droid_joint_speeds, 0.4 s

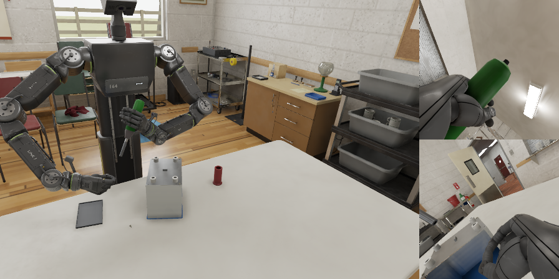R joints 36 57 -79 80 -3 47 129, 426 -174 181, -33 91 -25, 94 34 0, 0, tips 15 35 90, 16 43 91, 6 37 53, -9 36 47, -18 35 43. L joints 36 26 -81 103 49 49 72, 366 -96 418, -30 -82 50, -88 3 -47, 0, tips 14 -47 101, 17 -63 104, 4 -37 104, -10 -50 102, -23 -50 90. Torso joints 856. Base. Camera 1340 -369 791, -74 51 -44, 54 84 5

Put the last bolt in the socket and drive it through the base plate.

[0.00, 0.00, 0.00, 0.00, 0.00, 0.00, 0.00, 1.00, 0.000, 0.000, 0.000, 0.000, 0.000, 0.000, 0.000, 0.000, 0.000, 0.000, 0.000, 0.000, 0.000, 0.000, 0.000, -0.05, -0.08, -0.09, -0.29, -0.13, 0.23, 0.11, 1.00, 0.000, 0.000, 0.000, 0.000, 0.000, 0.000, 0.000, 0.000, 0.000, 0.000, 0.000, 0.000, 0.000, 0.000, 0.000, 0.000, 0.000, 0.000, 0.000]
